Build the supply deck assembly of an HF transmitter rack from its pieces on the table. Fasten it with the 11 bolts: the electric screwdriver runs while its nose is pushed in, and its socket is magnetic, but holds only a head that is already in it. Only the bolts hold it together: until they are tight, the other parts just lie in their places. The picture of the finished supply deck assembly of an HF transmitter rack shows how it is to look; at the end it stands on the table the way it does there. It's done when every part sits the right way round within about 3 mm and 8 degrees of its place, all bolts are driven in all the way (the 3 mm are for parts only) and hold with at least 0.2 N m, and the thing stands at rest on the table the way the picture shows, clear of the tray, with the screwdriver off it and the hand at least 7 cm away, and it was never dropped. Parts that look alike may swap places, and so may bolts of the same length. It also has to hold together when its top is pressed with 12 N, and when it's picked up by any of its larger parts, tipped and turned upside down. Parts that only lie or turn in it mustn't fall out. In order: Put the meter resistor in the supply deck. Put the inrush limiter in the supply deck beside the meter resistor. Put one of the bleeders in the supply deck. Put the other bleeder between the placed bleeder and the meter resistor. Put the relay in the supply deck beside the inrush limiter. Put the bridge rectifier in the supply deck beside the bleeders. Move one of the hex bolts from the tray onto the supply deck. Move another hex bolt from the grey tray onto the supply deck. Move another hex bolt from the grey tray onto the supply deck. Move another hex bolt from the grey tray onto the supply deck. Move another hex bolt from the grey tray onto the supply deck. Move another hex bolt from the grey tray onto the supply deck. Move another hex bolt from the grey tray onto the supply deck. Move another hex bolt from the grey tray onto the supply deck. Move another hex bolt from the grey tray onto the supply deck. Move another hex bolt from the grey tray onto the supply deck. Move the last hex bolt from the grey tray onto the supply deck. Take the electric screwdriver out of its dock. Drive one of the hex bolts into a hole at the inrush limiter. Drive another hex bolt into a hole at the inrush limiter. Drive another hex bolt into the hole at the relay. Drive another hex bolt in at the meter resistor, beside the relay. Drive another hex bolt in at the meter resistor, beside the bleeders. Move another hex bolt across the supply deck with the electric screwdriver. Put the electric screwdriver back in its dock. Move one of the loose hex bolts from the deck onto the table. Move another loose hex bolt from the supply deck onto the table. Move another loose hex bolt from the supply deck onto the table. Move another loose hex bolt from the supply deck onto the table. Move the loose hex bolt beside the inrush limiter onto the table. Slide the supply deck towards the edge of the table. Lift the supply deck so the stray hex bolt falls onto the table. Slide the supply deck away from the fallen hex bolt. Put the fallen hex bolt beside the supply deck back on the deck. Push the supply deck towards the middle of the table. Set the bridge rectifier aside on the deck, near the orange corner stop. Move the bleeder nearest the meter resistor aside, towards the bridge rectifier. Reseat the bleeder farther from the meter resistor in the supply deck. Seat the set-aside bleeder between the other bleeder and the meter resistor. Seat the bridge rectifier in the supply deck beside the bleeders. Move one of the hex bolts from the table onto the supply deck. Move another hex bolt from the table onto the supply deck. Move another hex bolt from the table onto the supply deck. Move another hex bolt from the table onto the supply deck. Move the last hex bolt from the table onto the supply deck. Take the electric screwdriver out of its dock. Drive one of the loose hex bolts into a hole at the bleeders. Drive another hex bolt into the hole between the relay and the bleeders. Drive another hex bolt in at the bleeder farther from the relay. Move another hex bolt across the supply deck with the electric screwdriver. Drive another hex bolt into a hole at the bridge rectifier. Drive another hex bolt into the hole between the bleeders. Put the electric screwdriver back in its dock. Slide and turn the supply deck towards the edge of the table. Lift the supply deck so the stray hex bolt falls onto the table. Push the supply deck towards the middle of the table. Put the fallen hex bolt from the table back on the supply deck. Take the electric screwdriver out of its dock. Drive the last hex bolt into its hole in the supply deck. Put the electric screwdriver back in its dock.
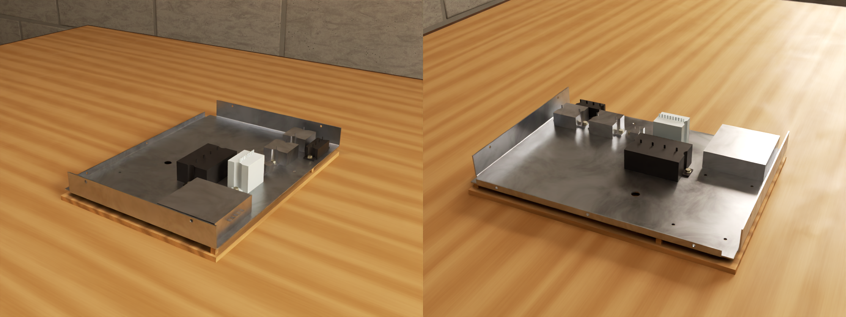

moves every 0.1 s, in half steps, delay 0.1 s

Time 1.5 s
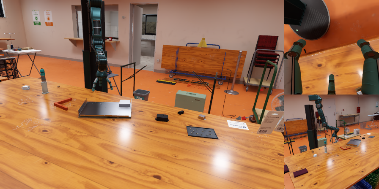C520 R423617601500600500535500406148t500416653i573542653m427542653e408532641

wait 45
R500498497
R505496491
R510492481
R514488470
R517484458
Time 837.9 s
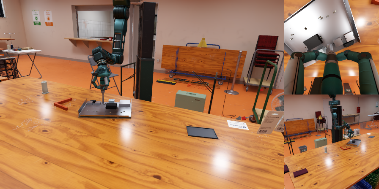C520 R441595527498600498443500582024t500479636i518511636m484509635e454555602

R498498501i483485484m515486486
R496498501i483485484m515486486
Ri483485484m515486486
R497500500i483485485m515486487
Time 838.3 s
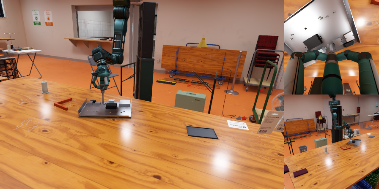C520 R441595527498600498443501582024t500479636i518511636m484509635e454555602

R500500497i483485485m515486487
R505500496i483485485m515486487
R506500501i483485484m515486486
R501500504t500516488i483485484m515486486
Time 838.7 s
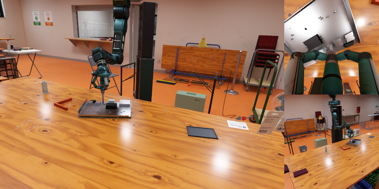C520 R441595526498600498443500582024t500479636i518511636m484509636e454554602

Ri483485484m515486486
R497500500i483485484m515486486
R497500497t500516489i483485485m515486487
R502500496i483485485m515486487
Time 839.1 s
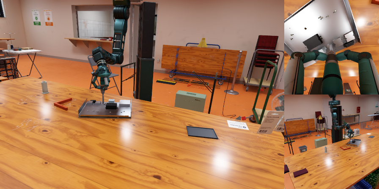C520 R441596527498600498443501582024t500479636i518511636m484509635e454555602

R503500500i483485485m515486487
R501500504t500516488i483485484m515486486
Ri483485484m515486486
R498502501t500516489i483485485m515486487
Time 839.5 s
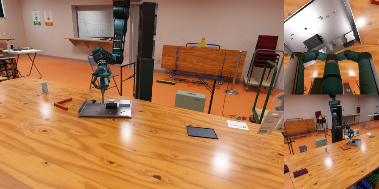C520 R441596527498600498443500582024t500479636i518511636m484509635e454555602

R500504500t500515489i483485484m515486486
R500506500i483485484m515486486
R500508500t500516489i483485485m515486487
R502508499i483485485m515486487
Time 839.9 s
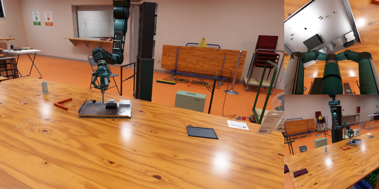C520 R441596527498600498443501582024t500479636i518511636m484509635e454555602

R501506502i483485485m515486487
R501506504t500515489i483485485m515486487
Ri483485485m515486487
R503508503i483485485m515486487
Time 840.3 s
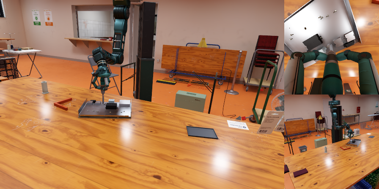C520 R441596527498600498443501582024t500479636i518511636m484509635e454555602

R501508502i483485485m515486487
R500506503i483485485m515486487
R498506501i483485485m515486487
R499508498i483485485m515486487
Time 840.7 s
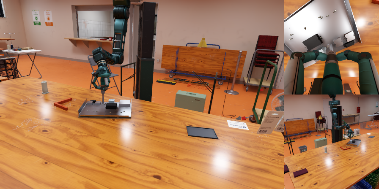C520 R441596527498600497443501582024t500479636i518511636m484509635e454555603

Ri483485485m515486487
R502508499i483485485m515486487
Rt500516489i483485485m515486487
R500506500i483485485m515486487
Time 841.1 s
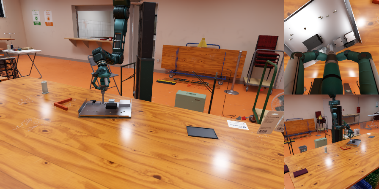C520 R441597527498600498443501582024t500479636i518511636m484509635e454555602

Rt500515489i483485485m515486487
Ri483485485m514486487
Ri483485485m514486487
Rt500516489i483485485m514486487
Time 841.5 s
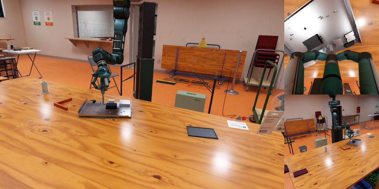C520 R441596527498600498443501582024t500479636i518511636m484509635e454555602

Ri483485485m514486487
Rt500515489i483485485m514486487
R500504500i483485484m514486487
R500500500i483485485m514486487
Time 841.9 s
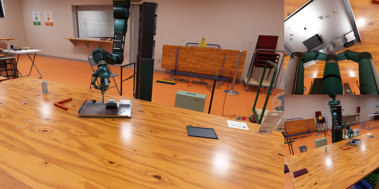C520 R441597527498600498443501582024t500479636i518511636m484509635e454555602

R500498500t500516489i483485485m514486487
R500498500i483485485m514486487
Ri483485485m514486487
Ri483485485m514486487
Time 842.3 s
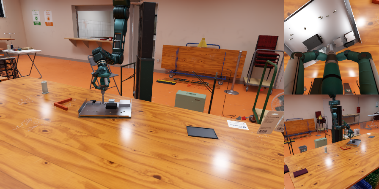C520 R441596527498600498443500582024t500479636i518511636m484509635e454555602

Ri483485485m514486487
Ri483485485m514486487
Ri483485485m514486487
Ri483485485m514486487
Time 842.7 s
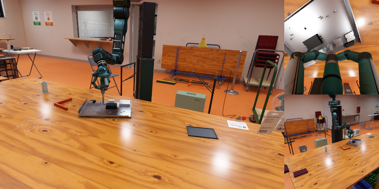C520 R441596527498600498443500582024t500479636i518511636m484509635e454555602

Ri483485485m514486487
R497504500i483485484m514486487
R497508500500500497500i483485484m514486487
R497510500t500515489i483485484m514486487
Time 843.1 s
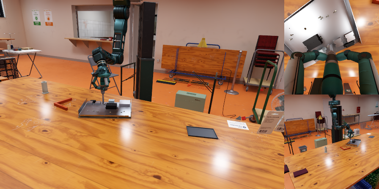C520 R441596527498600498443501582024t500479636i518511636m484509635e454555602

R497510500502500496500i483485485m514486487
R496510501502500496500t500516489i483485485m514486488
R496512501501500494500i483485485m514486488
R496510501i483485485m514486488
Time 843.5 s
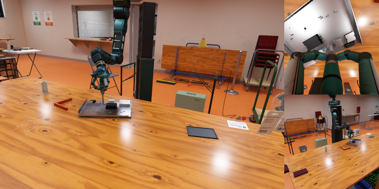C520 R441597526501600498443502582024t500479636i518511636m484509635e453554601

R496510501500500497500t500515490i483485485m514486488
R496510501500500497500i483485485m514486488
R496510501500500497500t500515489i483485485m514486488
R497510500t500516489i483485485m514486488
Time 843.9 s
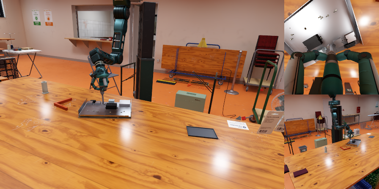C520 R440597527504600498443504582024t500479636i518511636m484509635e453554601

R497512500502500499500i483485485m514486488
Ri483485485m514486488
Rt500515490i483485485m514486488
Ri483485485m514486488
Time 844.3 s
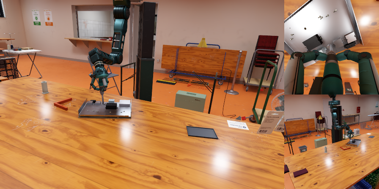C520 R440598526504600498443504582024t500479636i518511636m484509635e452554601

Ri483485485m514486488
Ri483485485m514486488
Ri483485485m514486488
Ri483485485m514486488
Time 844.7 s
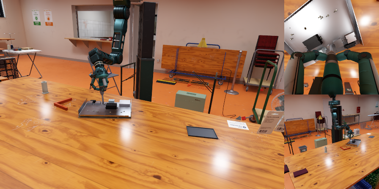C520 R440598526504600498443504582024t500479636i518511636m484509635e452554601

Ri483485485m514486488
Ri483485485m514486488
Ri483485485m514486488
Ri483485485m514486488
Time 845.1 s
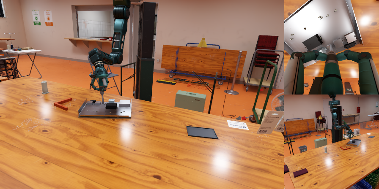C520 R440598526505600498443504582024t500479636i518511636m484509635e452554601

Ri483485485m514486488
R501504502i483485485m514486488
R501500502i483485485m514486488
R500498500t500515489i483485485m514486488
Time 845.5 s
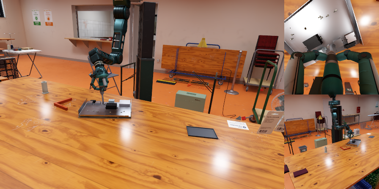C520 R440597526504600498443504582024t500479636i518511636m484509635e452554601

R500498500i483485485m514486488
Ri483485485m514486488
Rt500516489i483485485m514486488
Ri483485485m514486488
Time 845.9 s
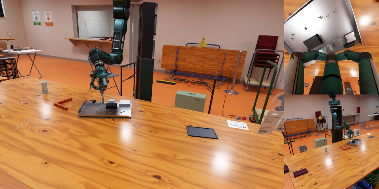C520 R440597526504600499443504582024t500479636i518511636m484509635e452554601

Ri483485485m514486488
Rt500515489i483485485m514486488
Ri483485485m514486488
R500500500t500516489i483485485m514486488
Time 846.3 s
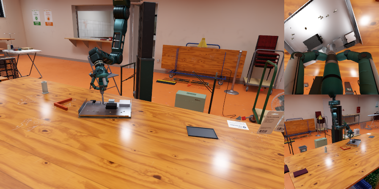C520 R440597526504600499443504582024t500479636i518511636m484509635e452554601

R500498500i483485485m514486488
R500494500i483485485m514486488
R500492500i483485484m514486487
R500490500t500516488i483485485m514486487
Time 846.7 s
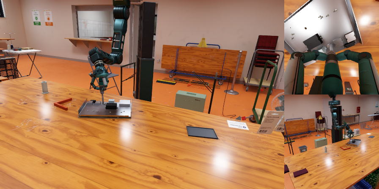C520 R440596527504600499443503582024t500479636i518511636m484509636e452554601

Ri483485485m514486487
Ri483485485m514486487
Ri483485485m514486487
Ri483485484m514486487
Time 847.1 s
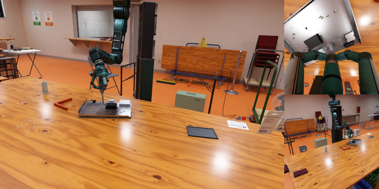C520 R440595527504600499443504582024t500479636i518511636m484509636e452554601

Ri483485484m514486487
Ri483485485m514486487
Ri483485485m514486487
Ri483485485m514486487
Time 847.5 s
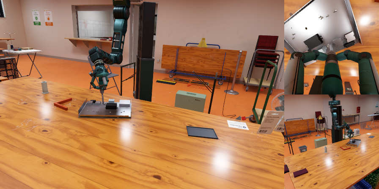C520 R440595526504600499443504582024t500479636i518511636m484509636e452554601

Ri483485485m514486487
Ri483485485m514486487
Ri483485485m514486487
Ri483485485m514486487
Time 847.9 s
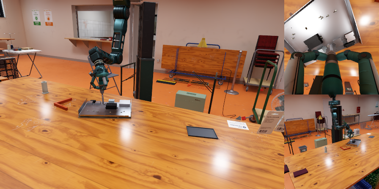C520 R440595527504600499443504582024t500479636i518511636m484509636e452554601

Ri483485485m514486487
Ri483485485m514486487
Ri483485485m514486487
Ri483485485m514486487
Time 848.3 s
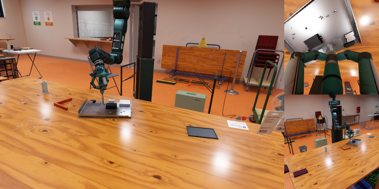C520 R440595527504600499443504582024t500479636i518511636m484509636e452554601

Ri483485485m514486487
Ri483485485m514486487
Ri483485485m514486487
Ri483485485m514486487
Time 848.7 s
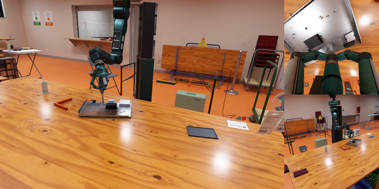C520 R440595527504600499443504582024t500479636i518511636m484509636e452554601

Ri483485485m514486487
Ri483485485m514486487
Ri483485485m514486487
Ri483485485m514486487
Ri484485485m514486487
Ri484485485m514486487
Ri484485485m514486487
Ri484485485m514486487
Ri484485485m514486487
Ri484485485m514486487
Ri484484485m514486487
Ri484484485m514486487
Ri484484485m514486487
Ri484484485m514486487
Ri484484485m514486487
Ri484484485m514486487
Ri484484485m514486487
Ri484484485m514486487
R500496500i484484485m514486487
R500494500i484484485m514486487
R500490497i484484485m514486487
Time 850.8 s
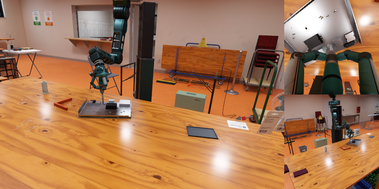C520 R440595527504600499443504582024t500479636i518511636m484509636e452554601

R499482493i484484485m514486487
R500474482i484484485m514486487
R499470462500500503500i484484485m514486487
R501474442499500506500i484484485m514486487
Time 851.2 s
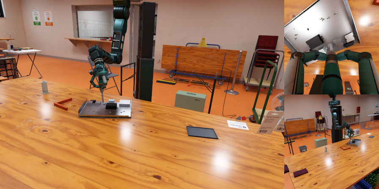C520 R440592525504600498443504582024t500479636i518511636m484509636e452553598

R503480422499500506500i484484485m514486487
R504486414499500506500i484484485m514486487
R505488418498500504500i484484485m514486487
R502490433498500504500i484484485m514486487
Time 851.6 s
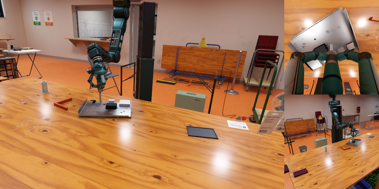C520 R440588510500600499443501582024t500479636i518511636m484509636e449548585

R501492455i484484485m514486487
R500496474i484484485m514486487
R500498490498500501500i484484485m514486487
Ri484484485m514486487
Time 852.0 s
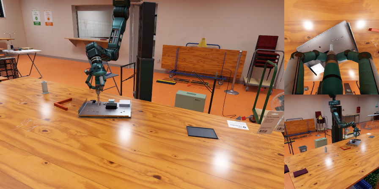C520 R440587499499600499443500582024t500479636i518511636m484509636e448544576

Ri484484485m514486487
Ri484484485m514486487
Ri484484485m514486487
Ri484484485m514486487
Ri484484485m514486487
Ri484484485m514486487
Ri484484485m514486487
Ri484484485m514486487
Ri484484485m514486486
Ri484484485m514486486
Ri484484485m514486487
Ri484484485m514486487
Ri484484485m514486487
Ri484484485m514486487
Ri484484485m514486487
Ri484484485m514486487
Ri484484485m514486487
Ri484484485m514486487
Ri484484485m514486487
Ri484484485m514486487
Ri484484485m514486487
Ri484484485m514486486
Ri484484485m514486486
Ri484484485m514486487
Rt500516489i484484485m514486487
Ri484484485m514486487
Ri484484485m514486486
Ri484484485m514486486
Ri484484485m514486486
Ri484484485m514486486
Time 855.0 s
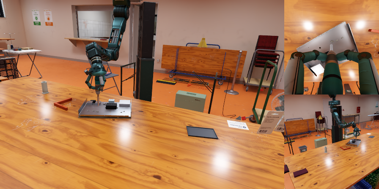C520 R440587499498600498443500582024t500479636i518511636m484509636e448544576

Ri484484485m514486486
Ri484484485m514486486
Ri484484485m514486486
Ri484484485m514486486
Ri484484485m514486486
Ri484484485m514486486
R499502498i484484485m514486486
R497508497i484484485m514486486
R497518497i484484485m514486486
R498524494i484484485m514486486
R496526493i484484485m514486486
